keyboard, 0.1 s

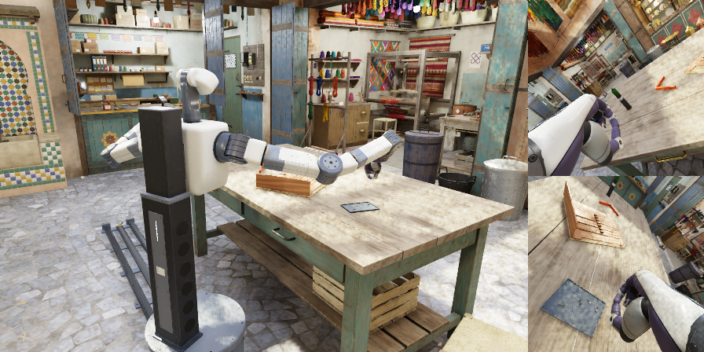R 478 475 1555, 0 100 0, -27 0 96, 0, tips 17 40 106, 19 53 108, 6 43 71, -10 41 63, -21 39 57. L -434 357 2067, 29 91 31, -63 42 -65, 0, tips 18 -40 106, 20 -51 108, 7 -44 64, -10 -42 57, -21 -41 52. Base. Camera 609, 0 28 96, 100 1 0

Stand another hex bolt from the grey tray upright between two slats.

B 1 1 0.4
